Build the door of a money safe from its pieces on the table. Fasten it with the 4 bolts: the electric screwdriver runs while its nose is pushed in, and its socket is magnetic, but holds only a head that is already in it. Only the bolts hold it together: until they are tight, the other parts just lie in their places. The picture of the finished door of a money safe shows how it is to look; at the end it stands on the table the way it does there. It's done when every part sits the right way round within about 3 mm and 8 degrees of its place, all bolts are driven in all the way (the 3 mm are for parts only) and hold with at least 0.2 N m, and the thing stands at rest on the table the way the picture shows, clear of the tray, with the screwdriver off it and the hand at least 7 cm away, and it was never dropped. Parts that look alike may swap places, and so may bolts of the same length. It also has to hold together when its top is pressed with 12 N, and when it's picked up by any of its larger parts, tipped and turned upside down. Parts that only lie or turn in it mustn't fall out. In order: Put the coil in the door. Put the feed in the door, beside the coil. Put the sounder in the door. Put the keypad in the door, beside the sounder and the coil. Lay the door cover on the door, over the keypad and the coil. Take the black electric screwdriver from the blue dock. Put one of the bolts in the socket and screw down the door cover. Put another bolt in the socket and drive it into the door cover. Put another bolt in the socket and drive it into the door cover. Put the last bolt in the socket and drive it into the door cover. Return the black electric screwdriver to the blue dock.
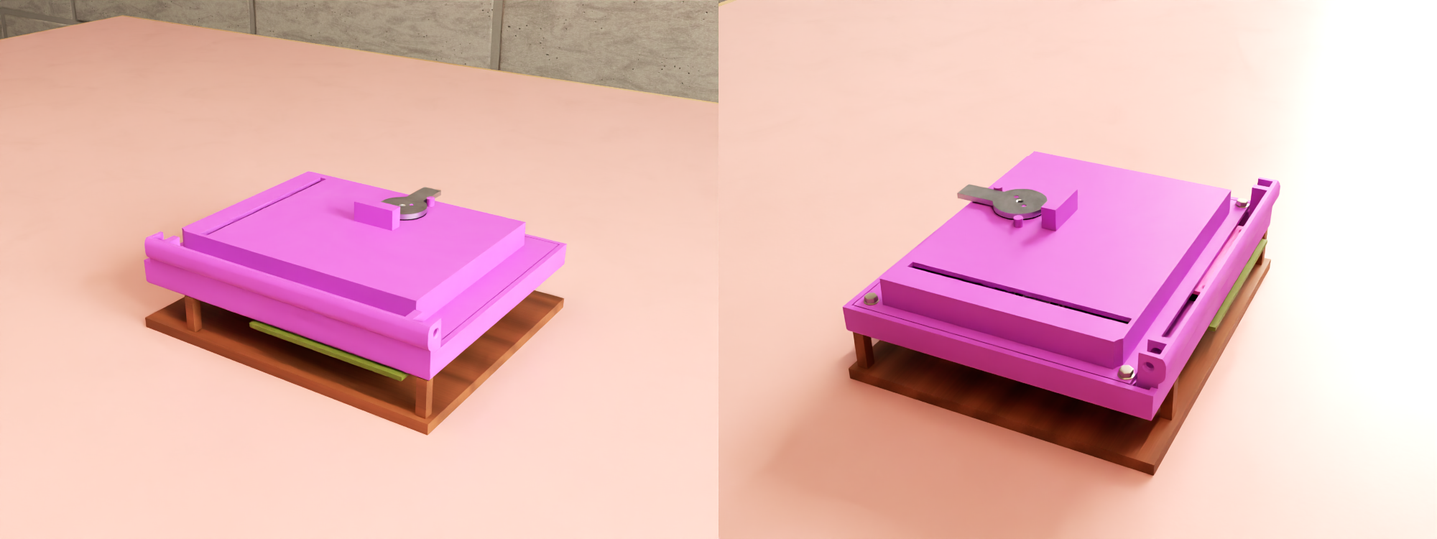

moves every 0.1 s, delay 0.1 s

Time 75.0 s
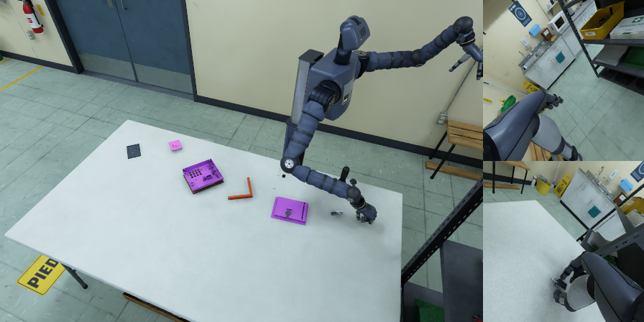C546 R652818457500600500598500481012t515527624i515565625m506544574r490540566l478539560e558758495 L768683569500600500421500561096t515512623i521394624m504394625r487393622l472396602e745696634

Rt500506500i501495500
hold
Rt500505500i500495500
Rt500505500i500495500
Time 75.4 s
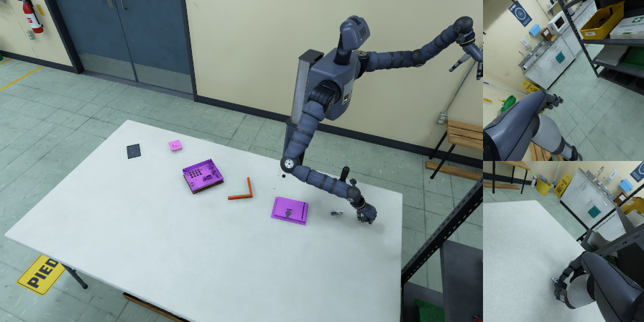C546 R652818457500600500598500481005t515533624i516561625m506544574r490540566l478539560e558758495 L768683569500600500421500561096t515512623i521394624m504394625r487393622l472396602e745696634

Ri500495500
Rt500501499i500498499
Rt500506498i501494498m500500499r500500499l501500499
Rt501510496i502490496m500500497r500500497l501500497
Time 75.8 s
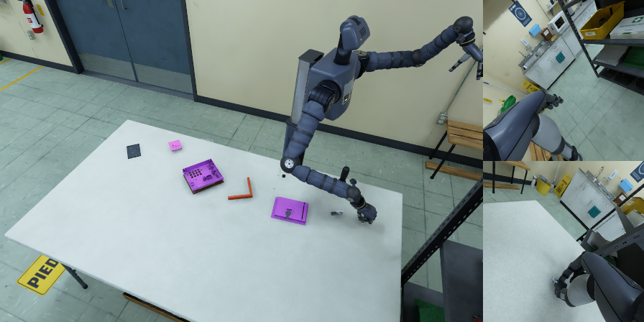C546 R652818457500600500598500481002t515534624i516559625m506544574r490540566l479539560e558758495 L768683569500600500421500561096t515512623i521394624m504394625r487393622l472396602e745696634

Rt501512496i502489496
Rm500500497r500500497l501500497
Rm500500497r500500497l501500497
Rm500500497
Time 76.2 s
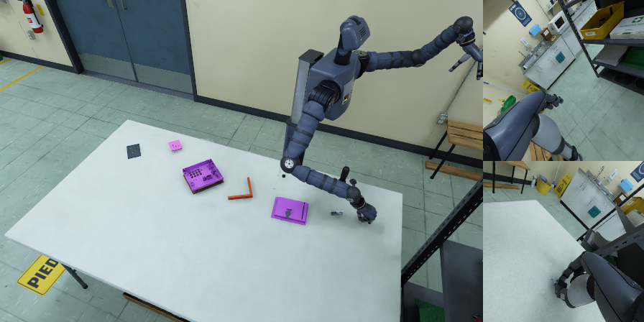C546 R652818457500600500598500481001t515535624i516558625m506544571r490540562l479539556e558758495 L768683569500600500421500561096t515512623i521394624m504394625r487393622l472396602e745696634

Rm500500497r500500497l500500498
Rm500500497l500500498
Rm500500497r500501497
Rm500500497l500501498
Rm500500497
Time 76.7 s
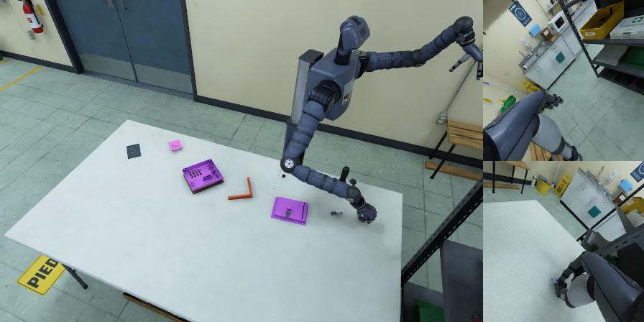C546 R652818457500600500598500481001t515535624i516558625m506544566r490540559l479539553e558758495 L768683569500600500421500561096t515512623i521394624m504394625r487393622l472396602e745696634

Rr500501499l500501499
Rm500501498l500501499
Rt502511497r499501499
Rr499501499l500501499
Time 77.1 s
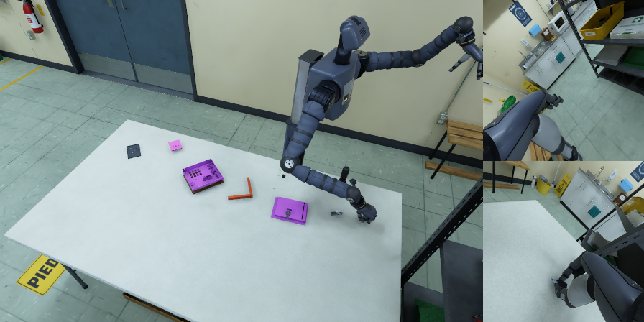C546 R652818457500600500598500481001t515535624i516558625m506545563r490541557l478541551e558758495 L768683569500600500421500561096t515512623i521394624m504394625r487393622l472396602e745696634

hold
Rr500502499l500501500
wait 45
Rt501510497i501491497
Rt501504499i501496499
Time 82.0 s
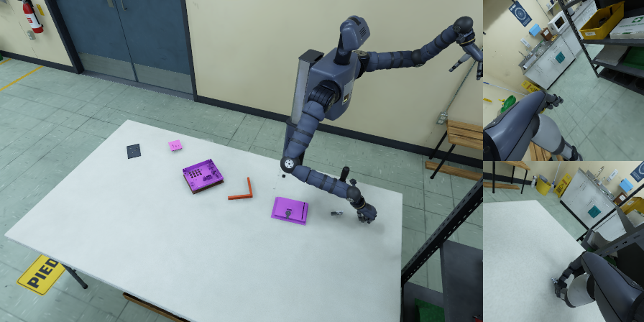C546 R652818457500600500598500481001t516535624i516558625m506545563r490543556l478542551e558758495 L768683569500600500421500561096t515512623i521394624m504394625r487393622l472396602e745696634

Rt500499500i500501500
Rt500498500i500502500
Rt500497500i500503500
Rt500496500i499504500
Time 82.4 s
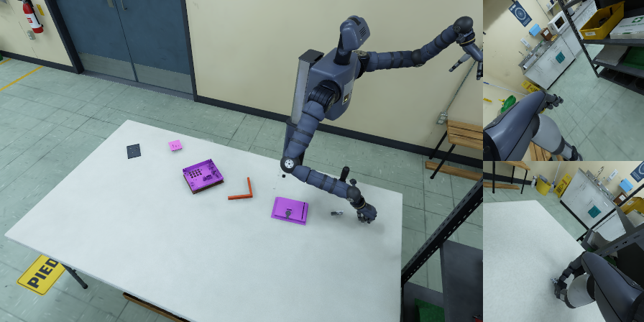C546 R652818457500600500598500481005t515533624i516560625m506545563r490543556l478542551e558758495 L768683569500600500421500561096t515512623i521394624m504394625r487393622l472396602e745696634

Rt500495500i499505500m500499504r500498504l501498502
Ri499504500r500499503l500499503
Rm500499508r500498507l501498506
Ri500501500m500500505r500500504l500500504
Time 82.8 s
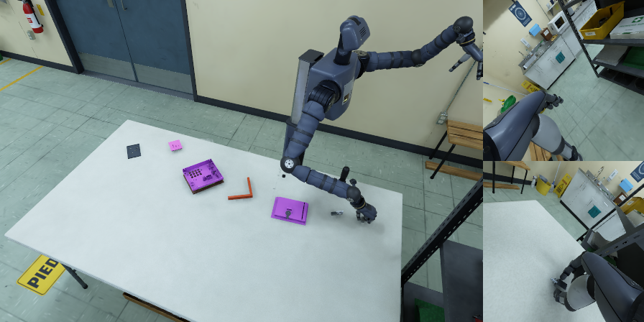C546 R652818457500600500598500481011t515528624i515565625m506544566r490542559l478541553e558758495 L768683569500600500421500561096t515512623i521394624m504394625r487393622l472396602e745696634

Ri500501500m500501504r500500504l500500502
Rm500500502r500500502l500500502
Rm500500502r500500502
Rm500500502
Rm500500502r500499501l500500501
Rr500499501
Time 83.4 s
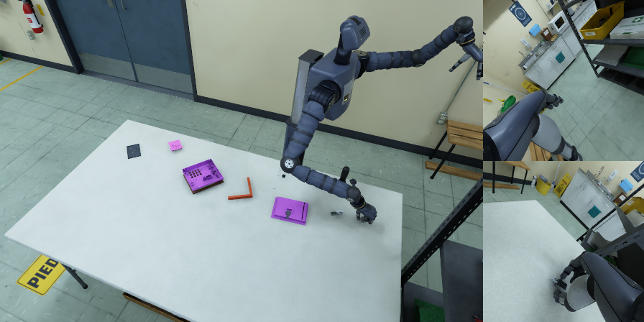C546 R652818457500600500598500481012t515528624i515567626m507544574r490540565l478540559e558758495 L768683569500600500421500561096t515512623i521394624m504394625r487393622l472396602e745696634

hold
Rl501499501
R501499499500498500500r500500501
R502498499500497500500
R503498499500498500500
R503500499
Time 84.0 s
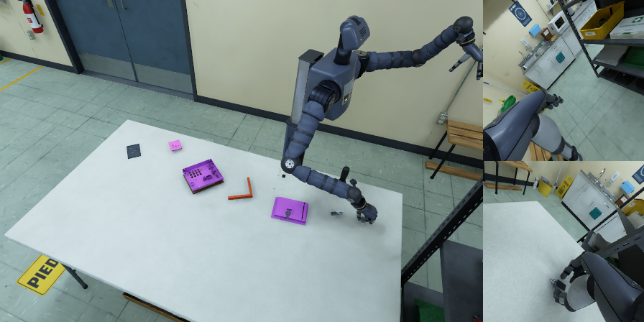C546 R652818456500600500599500484012t515528624i515567626m507544574r490540566l479539560e559758494 L768683569500600500421500561096t515512623i521394624m504394625r487393622l472396602e745696634

R503500499
R502499499
R502498499
R503497500
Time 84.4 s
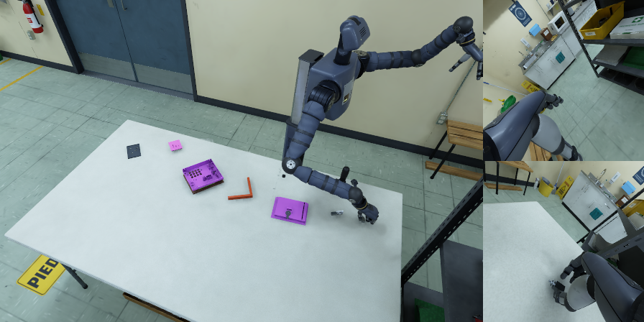C546 R653817456500600500599500484013t515527624i515567626m507544574r490540566l479539560e560758494 L768683569500600500421500561096t515512623i521394624m504394625r487393622l472396602e745696634

R503497500
R503497499
R503498499
R503498499
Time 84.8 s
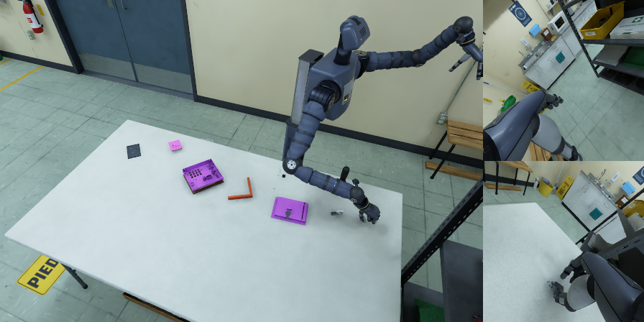C546 R655816455500600500599500484013t515527624i515567626m507544574r490540566l479539560e561758493 L768683569500600500421500561096t515512623i521394624m504394625r487393622l472396602e745696634

R503498500
R504498500
R504499500
R503499500
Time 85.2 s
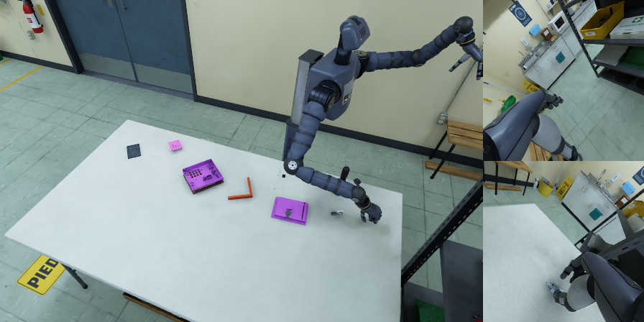C546 R656816455500600500599500484013t515527624i515567626m507544574r490540566l479539560e562758493 L768683569500600500421500561096t515512623i521394624m504394625r487393622l472396602e745696634

R503499500
R503498500
R502494500
R500489499
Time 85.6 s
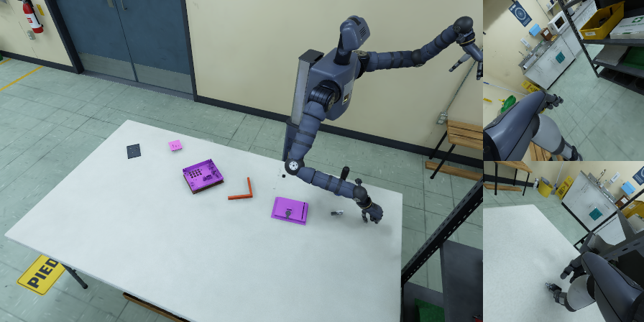C546 R658814455500600500599500484013t515527624i515567626m507544574r490540566l479539560e563758492 L768683569500600500421500561096t515512623i521394624m504394625r487393622l472396602e745696634

R496486494
R492486490
R492489490
R494493492e498497498
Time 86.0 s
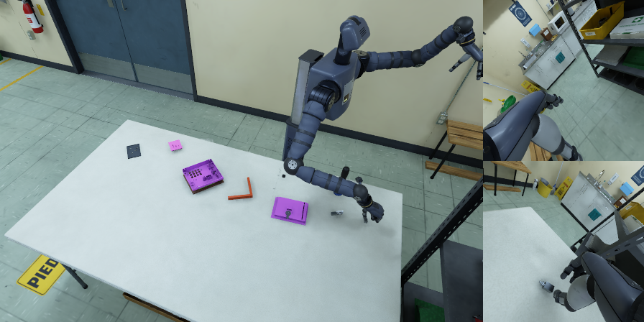C546 R655809452500600500599500484013t515527624i515567626m507544574r490540566l479539560e561755490 L768683569500600500421500561096t515512623i521394624m504394625r487393622l472396602e745696634

R497496495
hold
hold
hold
hold
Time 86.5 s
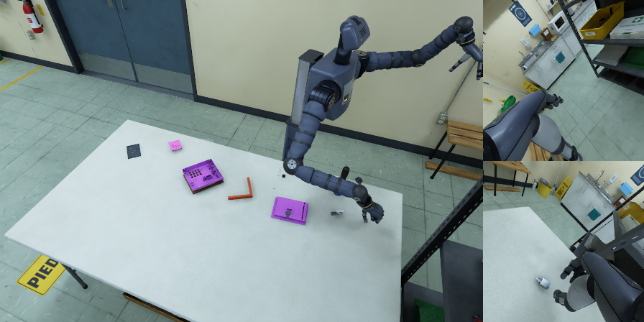C546 R654808451500600500599500484013t515527624i515567626m507544574r490540566l479539560e561755490 L768683569500600500421500561096t515512623i521394624m504394625r487393622l472396602e745696634

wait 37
R500500501
R500504504
R501509507
R502512510500499500500
R501513512
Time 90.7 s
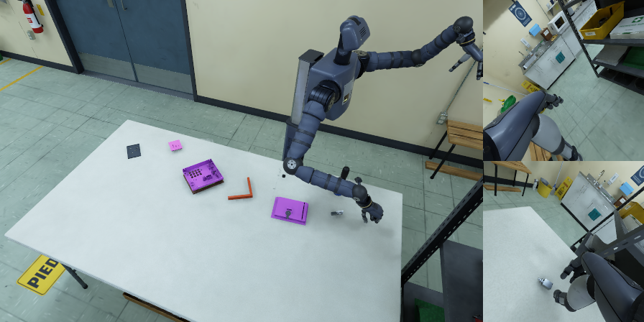C546 R655810452500600500599500484013t515527624i515567626m507544574r490540566l479539560e561756491 L768683569500600500421500561096t515512623i521394624m504394625r487393622l472396602e745696634

R501513509
R501512505
R500511501
R499510500
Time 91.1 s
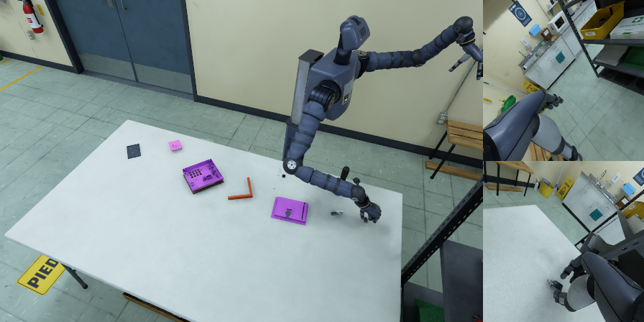C546 R655816456500600500599500485013t515527624i515567626m507544574r490540566l479539560e561759494 L768683569500600500421500561096t515512623i521394624m504394625r487393622l472396602e745696634

R500506500
hold
hold
Rt500503500i500496500
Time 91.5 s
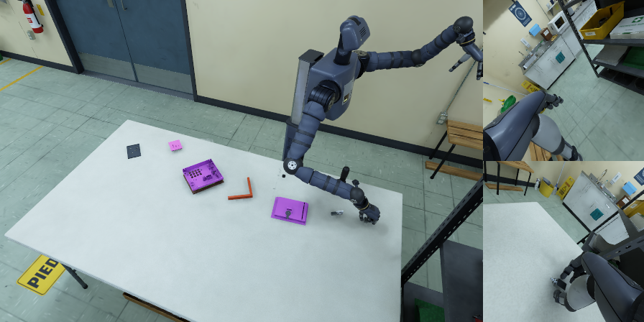C546 R655818456500600500599500485013t515527624i515567626m507544574r490540566l479539560e562759494 L768683569500600500421500561096t515512623i521394624m504394625r487393622l472396602e745696634

Rt500505500i500495500
Ri500495500
Rt499504500i500494500
Rt500504500i501494500
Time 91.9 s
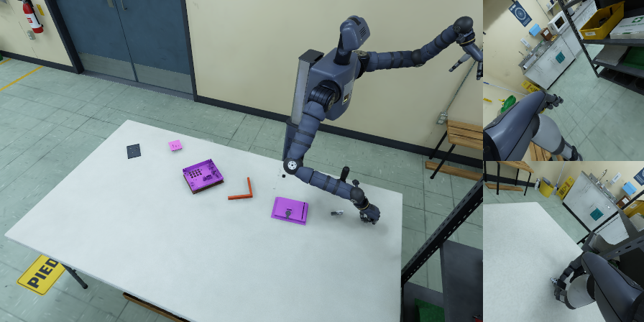C546 R655818456500600500599500485005t515532624i515561626m507544574r490540566l479539560e562759494 L768683569500600500421500561096t515512623i521394624m504394625r487393622l472396602e745696634

Rt500504500i501494500
Rt500502499i500496499
Rt500506498i501492497m500500499r500500498l500500499
Rt501511496i502489495m500500497r500500497l500500497
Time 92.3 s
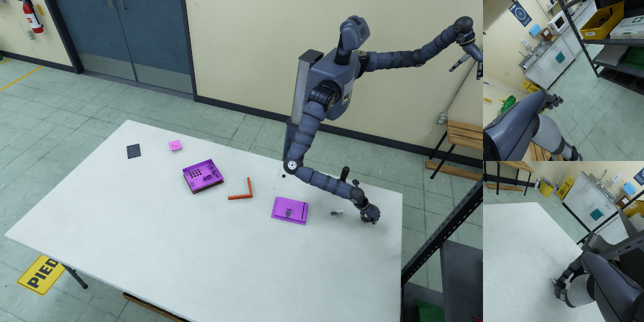C546 R655818456500600500599500485003t515533625i516558626m507544574r490540566l479539560e562759494 L768683569500600500421500561096t515512623i521394624m504394625r487393622l472396602e745696634

Rt501512496i502489496r500500497l501500497
Rt502513496m500500497r500500497
Rm500500497r500500497l501501497
Rt501511497i502488496m500500497r500500497
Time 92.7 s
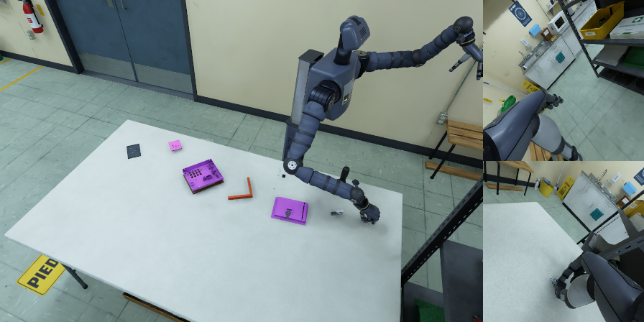C546 R655818456500600500599500485002t515534624i516558625m507544570r490540562l480539557e562759494 L768683569500600500421500561096t515512623i521394624m504394625r487393622l472396602e745696634

Rm500500497r500500497l500500498
Rm500500497r500500497l500500498
Rm500500497l500500498
Rt502512496m500500497r500501498
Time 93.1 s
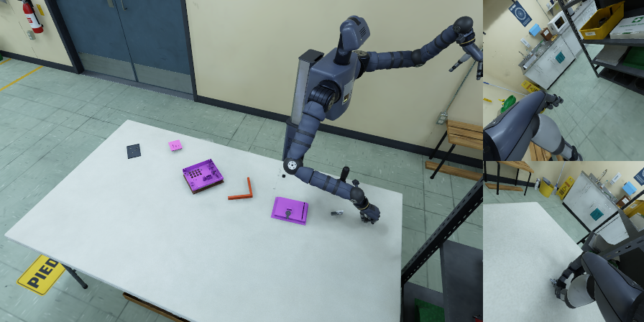C546 R655818456500600500599500485002t515534624i516558625m507544566r490540558l479540553e562759494 L768683569500600500421500561096t515512623i521394624m504394625r487393622l472396602e745696634

Rm500500497l500501499
Rm500501498r500501499l500501499
Rt501511497r499501499
Rl500501499
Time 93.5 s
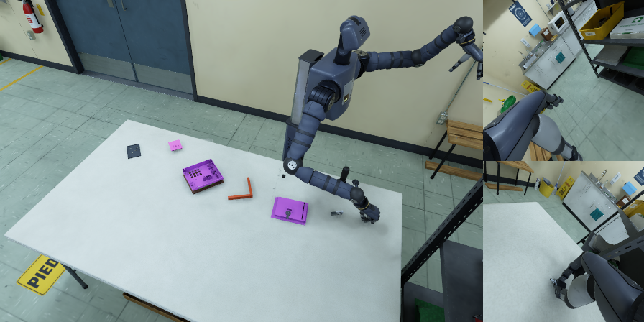C546 R655818456500600500599500485002t515534624i516558626m507545563r490541557l479541552e562759494 L768683569500600500421500561096t515512623i521394624m504394625r487393622l472396602e745696634

Rr500501499
Rt501512496r500501499
Rr500501499
Rt502512496
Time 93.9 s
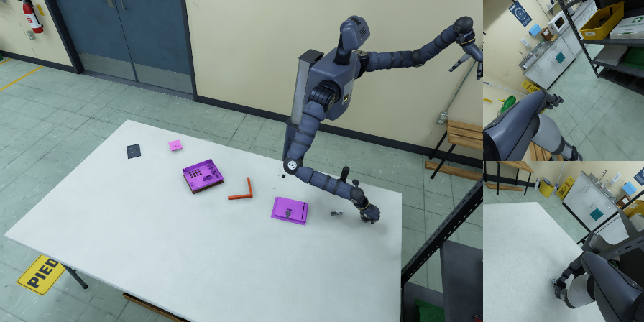C546 R655818456500600500599500485002t515534624i516558626m507545563r490542556l478542551e562759494 L768683569500600500421500561096t515512623i521394624m504394625r487393622l472396602e745696634

Rt502511497
hold
hold
Rt501512496
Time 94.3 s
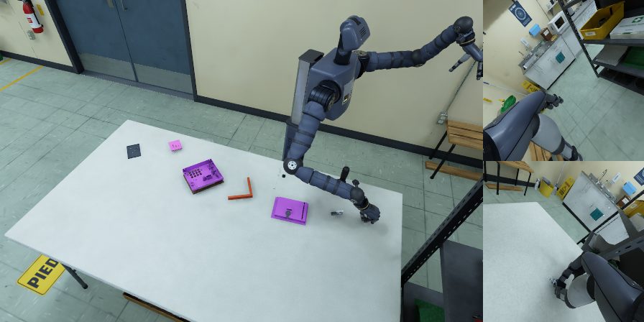C546 R655818456500600500599500485002t516534624i516558625m507545563r490543556l478542551e562759494 L768683569500600500421500561096t515512623i521394624m504394625r487393622l472396602e745696634

hold
hold
hold
Rt502511497
hold
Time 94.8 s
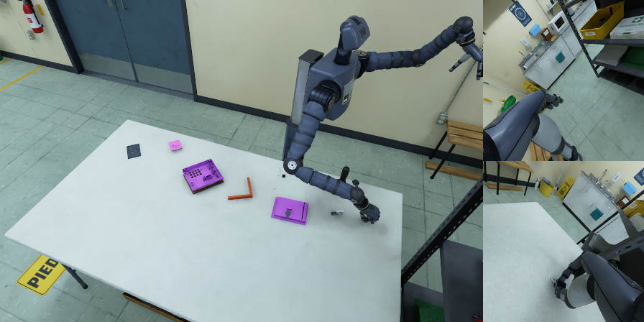C546 R655818456500600500599500485002t515534624i516558626m507545563r490543556l478542551e562759494 L768683569500600500421500561096t515512623i521394624m504394625r487393622l472396602e745696634

hold
Rt501512496i501489496
hold
hold
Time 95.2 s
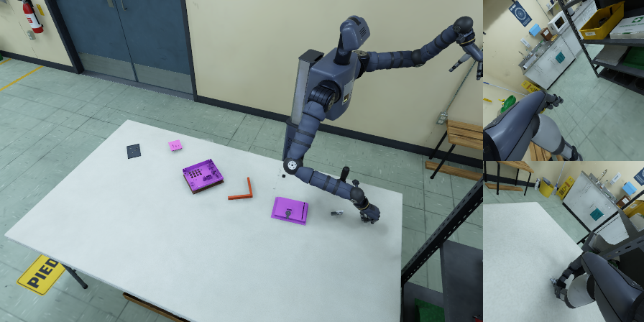C546 R655818456500600500599500485002t516534624i516558625m507545563r490543556l478542551e562759494 L768683569500600500421500561096t515512623i521394624m504394625r487393622l472396602e745696634

hold
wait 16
Rt501511497
hold
hold
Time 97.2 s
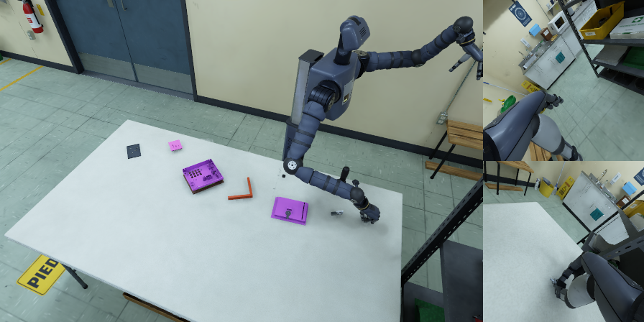C546 R655818456500600500599500485002t515534624i516558625m507545563r490543556l478542551e562759494 L768683569500600500421500561096t515512623i521394624m504394625r487393622l472396602e745696634

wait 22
Rt502512496
hold
Rt501512496
hold
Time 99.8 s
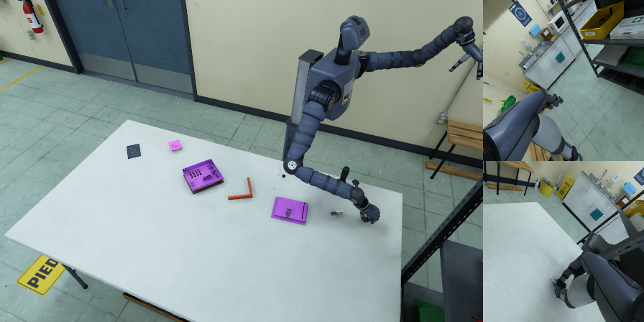C546 R655818456500600500599500485002t516534624i516558625m507545563r490543556l478542551e562759494 L768683569500600500421500561096t515512623i521394624m504394625r487393622l472396602e745696634

hold
hold
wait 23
R500499500
R500493500
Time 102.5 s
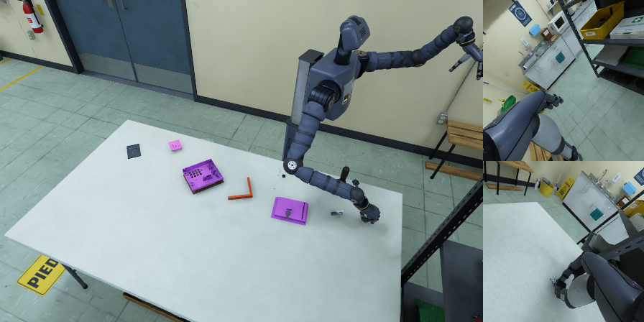C546 R655818456500600500599500485002t515534624i516558625m507545563r490543556l478542551e562759494 L768683569500600500421500561096t515512623i521394624m504394625r487393622l472396602e745696634

R499483500500499501500
R494481499502494502500
R488484499503487503500
R483489500504482504500
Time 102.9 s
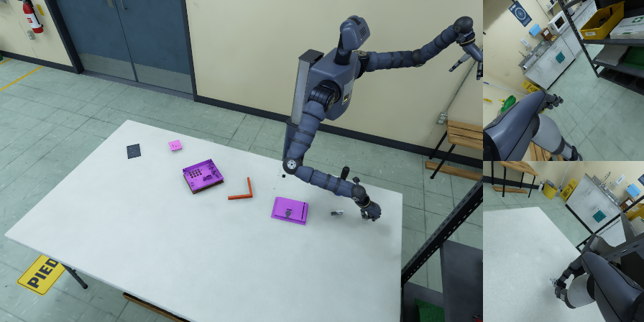C546 R652811456497600502600503495002t515534624i516558625m507545563r490543556l478542551e560754490 L768683569500600500421500561096t515512623i521394624m504394625r487393622l472396602e745696634

R481492501504479505500
R481493501504478506500
R481495501504477506500
R482495500503478506500
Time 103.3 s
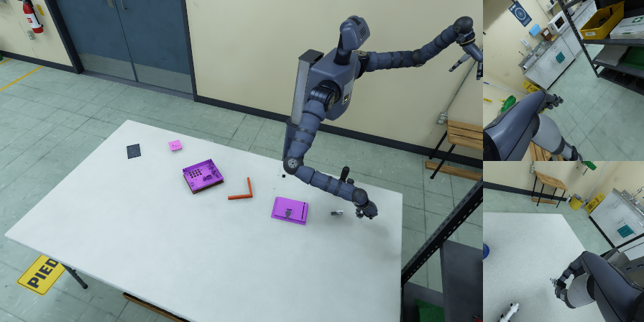C546 R645808456489599505597510523002t515534624i516558625m507545563r490543556l478542551e560749485 L768683569500600500421500561096t515512623i521394624m504394625r487393622l472396602e745696634

R482494501502479506500
R480493502502478506500
R477494503502477506500
R478494503501478506500
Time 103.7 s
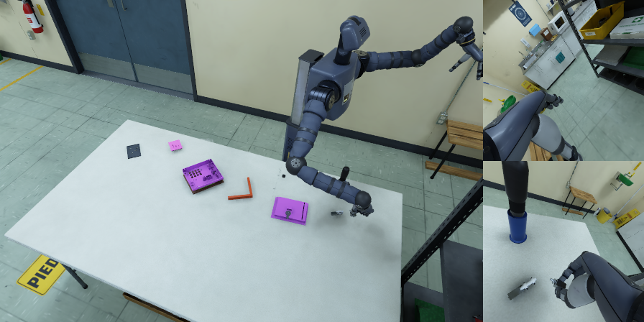C546 R634805457478598502580517558002t515534624i516558625m507545563r490543556l478542551e562744480 L768683569500600500421500561096t515512623i521394624m504394625r487393622l472396602e745696634

R480494503500479505500
R480493504500478504500
R477492504499477504500
R476492505499477504500
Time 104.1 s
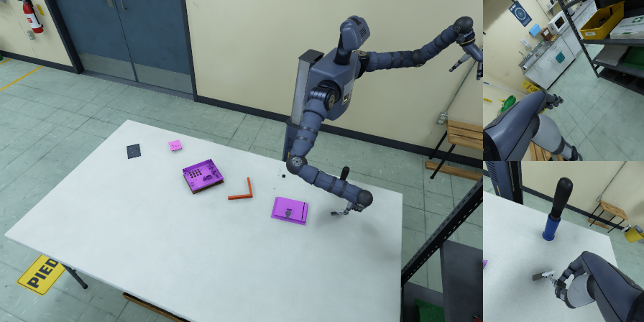C546 R625802459473596493555522581002t515534624i516558625m507545563r490543556l478542551e560740478 L768683569500600500421500561096t515512623i521394624m504394625r487393622l472396602e745696634

R476493506499478503500
R477493506500479502500
R476493506500479502500
R475493506500478501500
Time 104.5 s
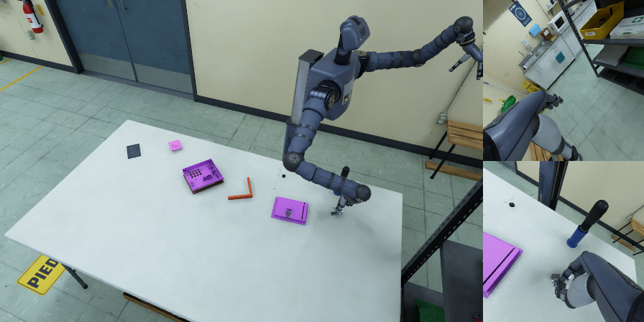C546 R616800461473595484529524593002t515534624i516558625m507545563r490543556l478542551e557735477 L768683569500600500421500561096t515512623i521394624m504394625r487393622l472396602e745696634

R472493508500477500500
R472493508500477500500
R475493507500479500500
R473493507501478500500
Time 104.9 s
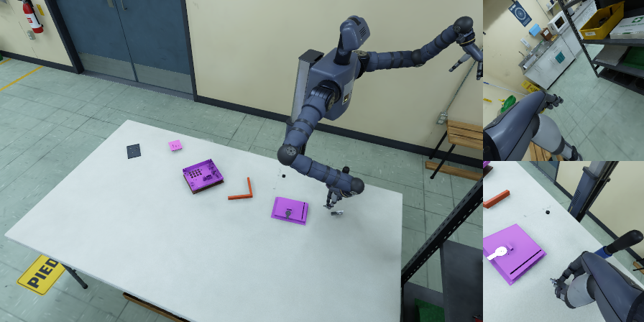C546 R603796464481595474492525597002t515534624i516558625m507545563r490543556l478542551e548721476 L768683569500600500421500561096t515512623i521394624m504394625r487393622l472396602e745696634

R470492509501476499500
R473492509501479499500
R480493506502484499500
R489496503502490500500
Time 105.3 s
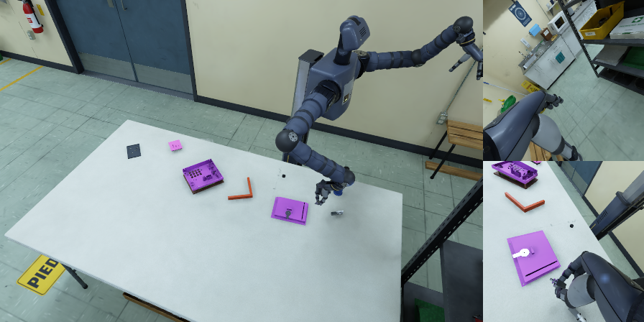C546 R593794467490595471465524591002t515534624i516558625m507545563r490543556l478542551e546703474 L768683569500600500421500561096t515512623i521394624m504394625r487393622l472396602e745696634

R496498501
hold
hold
hold
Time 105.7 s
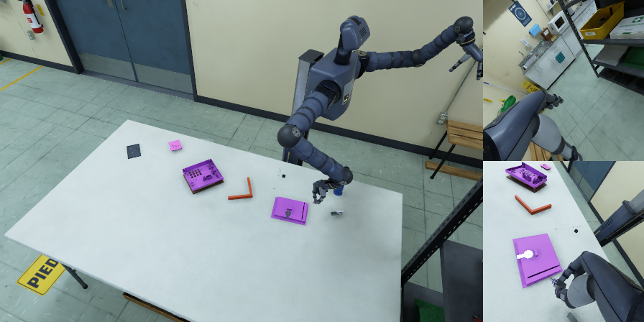C546 R591793467492596472459523588002t515534624i516558625m507545563r490543556l478542551e547697474 L768683569500600500421500561096t515512623i521394624m504394625r487393622l472396602e745696634

hold
R502500500 L501500502 B500500506
R508500499500499500500 L502500509500498500500 B500500520
R518500498500496500500 L503500522500496500500 B500500538
R528499498499494500500 L504500534500494500500e496499529 B500500552
